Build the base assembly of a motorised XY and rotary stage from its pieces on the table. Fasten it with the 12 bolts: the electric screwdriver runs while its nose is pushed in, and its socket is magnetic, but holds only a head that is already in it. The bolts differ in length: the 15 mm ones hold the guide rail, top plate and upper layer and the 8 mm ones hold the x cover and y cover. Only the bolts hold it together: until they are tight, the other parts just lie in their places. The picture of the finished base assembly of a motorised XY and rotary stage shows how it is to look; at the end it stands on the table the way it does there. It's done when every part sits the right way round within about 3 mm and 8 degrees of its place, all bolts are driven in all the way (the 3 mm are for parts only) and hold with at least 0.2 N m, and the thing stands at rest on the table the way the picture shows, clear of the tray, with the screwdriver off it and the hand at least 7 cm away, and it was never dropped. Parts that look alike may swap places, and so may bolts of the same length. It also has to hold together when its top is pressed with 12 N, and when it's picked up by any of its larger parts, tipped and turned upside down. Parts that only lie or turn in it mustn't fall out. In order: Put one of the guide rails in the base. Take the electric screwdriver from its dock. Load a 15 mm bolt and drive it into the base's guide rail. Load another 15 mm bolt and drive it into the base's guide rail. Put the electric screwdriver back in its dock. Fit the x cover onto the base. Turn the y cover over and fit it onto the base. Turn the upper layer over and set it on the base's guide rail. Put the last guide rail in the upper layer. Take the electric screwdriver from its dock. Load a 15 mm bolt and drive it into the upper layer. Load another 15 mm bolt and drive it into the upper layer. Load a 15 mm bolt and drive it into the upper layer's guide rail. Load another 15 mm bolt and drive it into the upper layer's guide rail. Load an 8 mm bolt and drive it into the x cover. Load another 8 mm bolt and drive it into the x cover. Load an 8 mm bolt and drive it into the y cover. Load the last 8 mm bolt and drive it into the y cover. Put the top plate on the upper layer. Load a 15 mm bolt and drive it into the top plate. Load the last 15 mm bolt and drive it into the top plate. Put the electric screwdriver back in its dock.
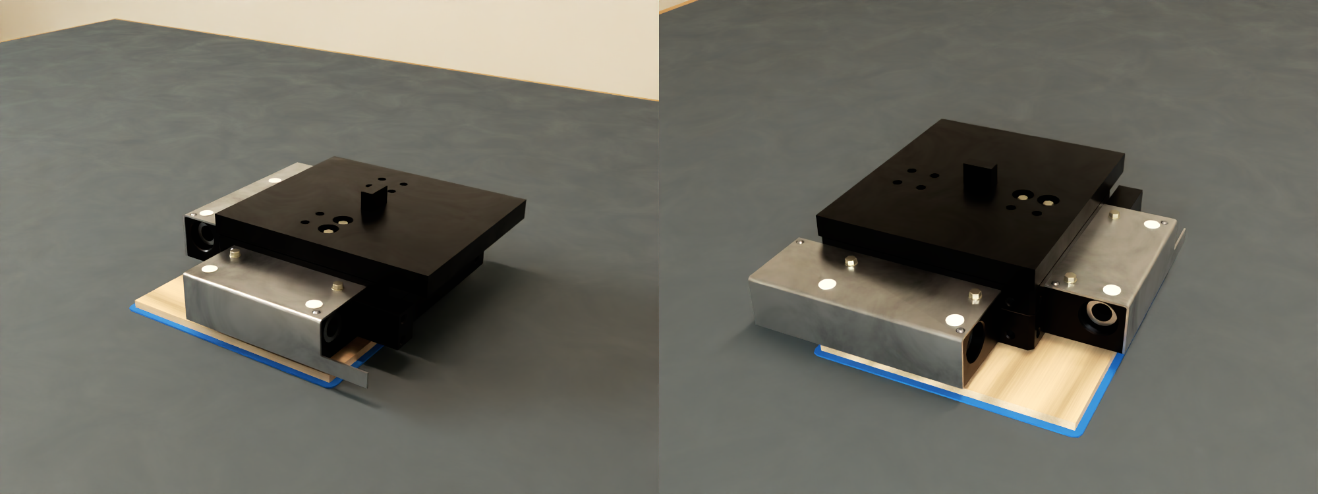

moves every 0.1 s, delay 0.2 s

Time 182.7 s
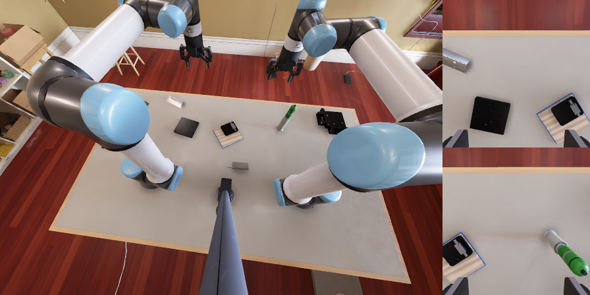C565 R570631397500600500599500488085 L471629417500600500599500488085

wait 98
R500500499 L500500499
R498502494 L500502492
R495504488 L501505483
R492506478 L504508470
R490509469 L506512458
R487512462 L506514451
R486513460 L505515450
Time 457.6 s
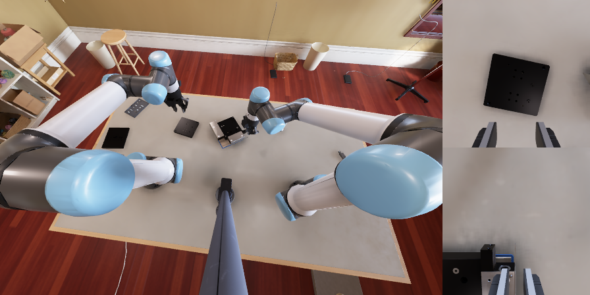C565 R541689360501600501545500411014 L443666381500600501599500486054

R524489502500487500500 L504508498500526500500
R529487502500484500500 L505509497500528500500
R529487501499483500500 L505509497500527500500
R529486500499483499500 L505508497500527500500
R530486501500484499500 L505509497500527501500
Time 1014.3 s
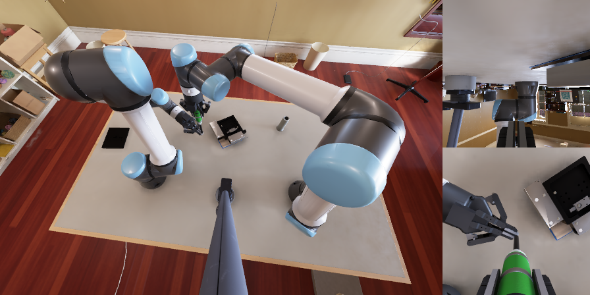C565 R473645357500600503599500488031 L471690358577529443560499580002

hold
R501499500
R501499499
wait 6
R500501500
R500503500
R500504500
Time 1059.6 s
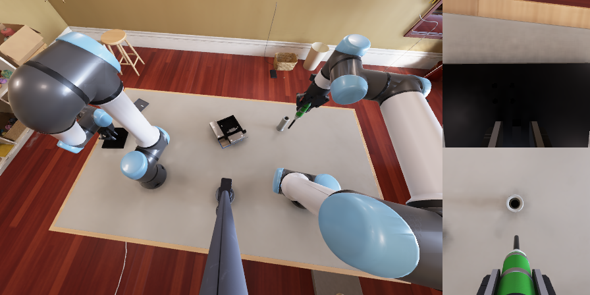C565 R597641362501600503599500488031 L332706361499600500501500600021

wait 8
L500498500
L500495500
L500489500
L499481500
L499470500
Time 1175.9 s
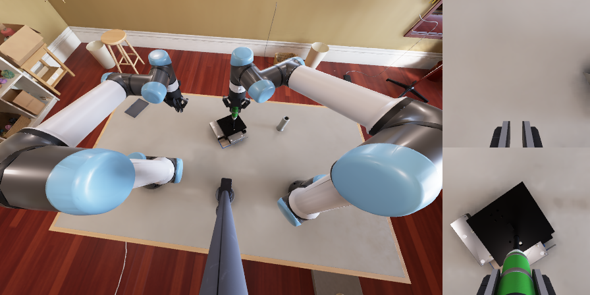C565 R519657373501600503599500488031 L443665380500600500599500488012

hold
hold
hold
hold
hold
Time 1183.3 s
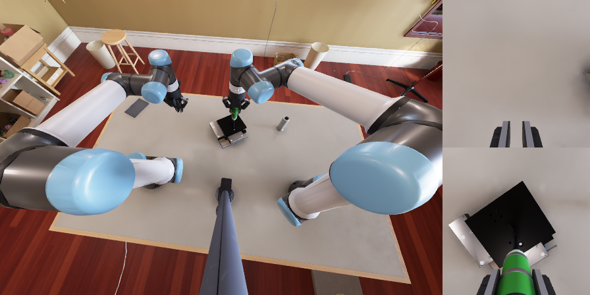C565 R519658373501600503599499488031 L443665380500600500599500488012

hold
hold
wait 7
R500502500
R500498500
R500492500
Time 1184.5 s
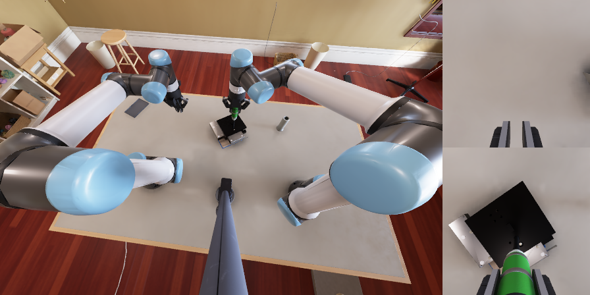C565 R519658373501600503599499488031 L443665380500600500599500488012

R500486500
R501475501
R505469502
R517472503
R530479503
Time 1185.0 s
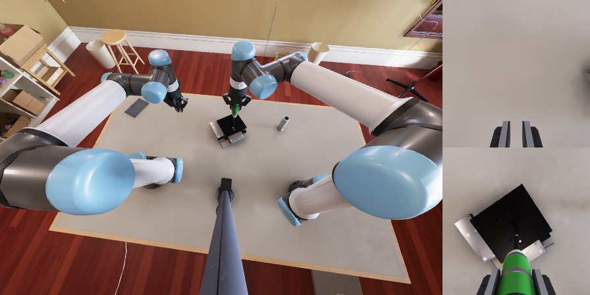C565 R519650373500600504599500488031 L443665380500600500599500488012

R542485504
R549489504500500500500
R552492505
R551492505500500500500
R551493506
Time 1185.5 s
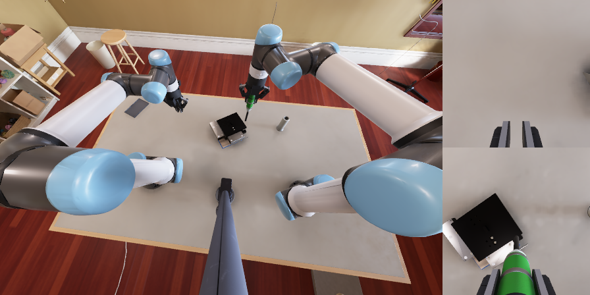C565 R539641375499600504599501488031 L443665380500600500599500488012

R552493506
R553493506
R553492505
R552492505
R551492504500500500500
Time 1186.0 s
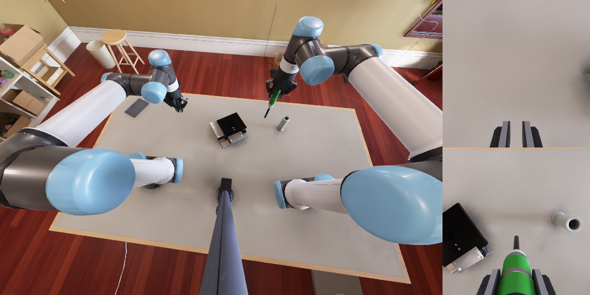C565 R568637378499600504599502488031 L443665380500600500599500488012

R549493504
R547493504
R536495503
R523496502
R511498501
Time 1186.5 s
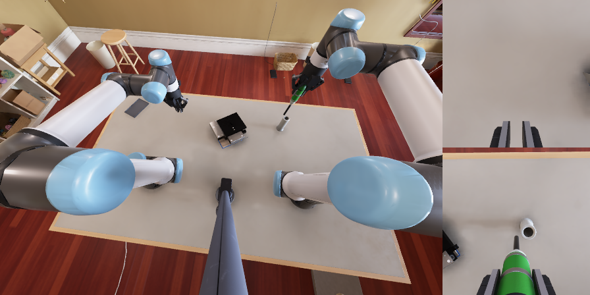C565 R594634381498600504599502488031 L443665380500600500599500488012

hold
hold
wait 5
R501500500
R501504500
R500510500
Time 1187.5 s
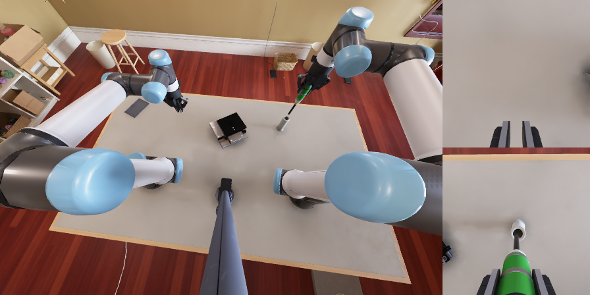C565 R598633381499600504599502488031 L443665380500600500599500488012

R500518500499500500500
R500525500
R500529499
R500530499
R501533500
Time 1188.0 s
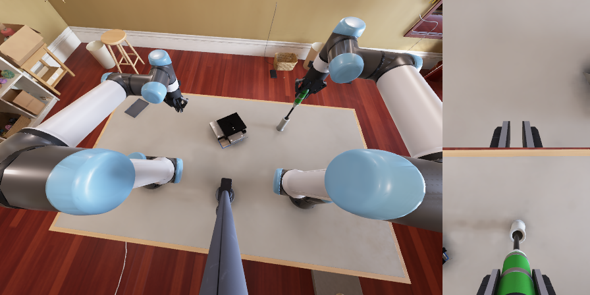C565 R598641381499600502599502488031 L443665380500600500599500488012

R501534500
R500533500
R500530501
R500525501
R500518500
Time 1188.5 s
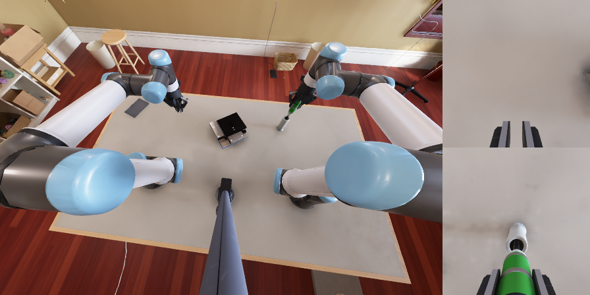C565 R599659381499600503599502488031 L443665380500600500599500488012

R500511499
R500507499
R500503500
R500502500
hold
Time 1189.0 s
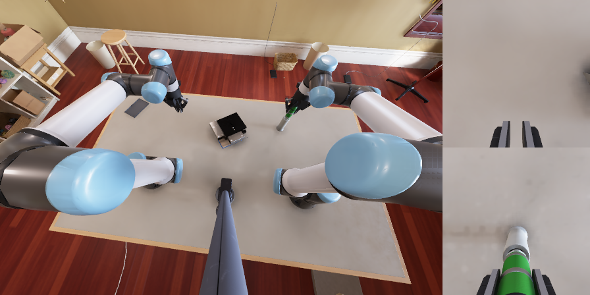C565 R599669381499600503599502488031 L443665380500600500599500488012

hold
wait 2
R500499500500500499527
R500500500
hold
hold
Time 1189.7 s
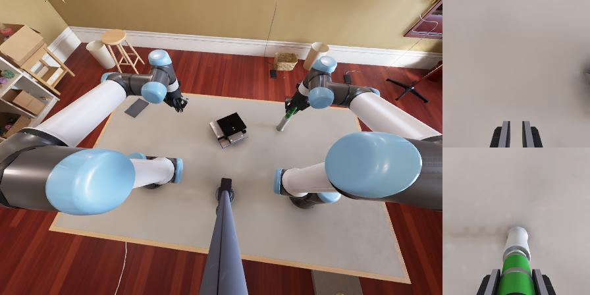C565 R599670381499600503599501488034 L443665380500600500599500488012

hold
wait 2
R500499500
R501497500
R501489499
R500479498
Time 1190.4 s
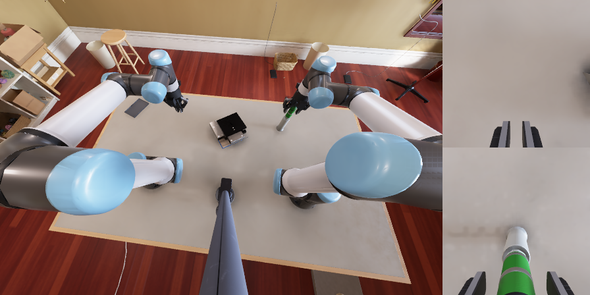C565 R599669381499600503599501488058 L443665380500600500599500488012

R499470499
R499465499
R499465500
R499466501
R499473501
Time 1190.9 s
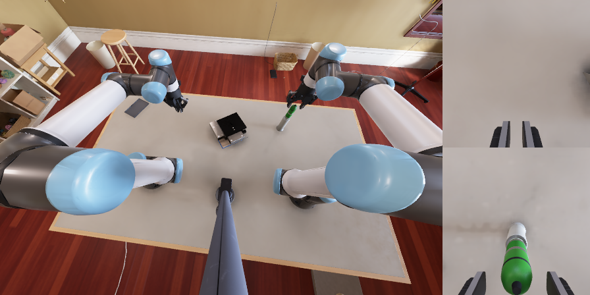C565 R599655380500600503599501488058 L443665380500600500599500488012

R500482501
R500490501
R500497500
hold
hold
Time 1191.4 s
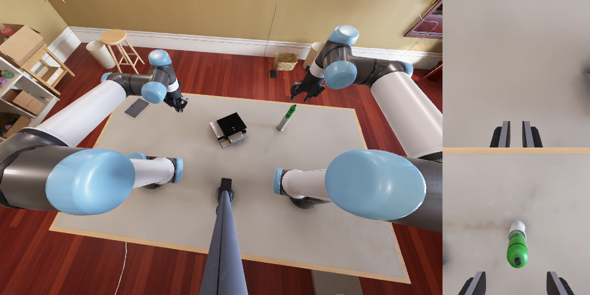C565 R598645381500600503599501488058 L443665380500600500599500488012

hold
hold
hold
hold
hold
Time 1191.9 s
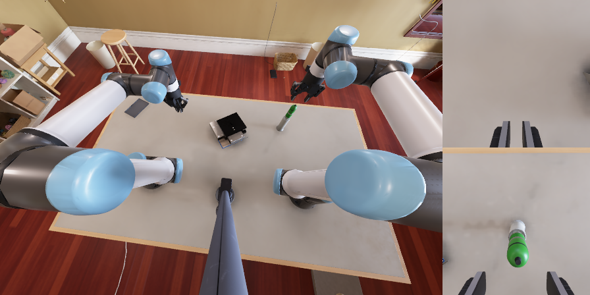C565 R598645381499600503599501488058 L443665380500600500599500488012

hold
hold
hold
hold
hold
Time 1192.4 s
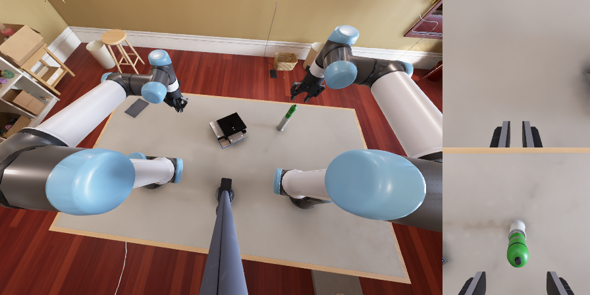C565 R598645381499600503599501488058 L443665380500600500599500488012

done
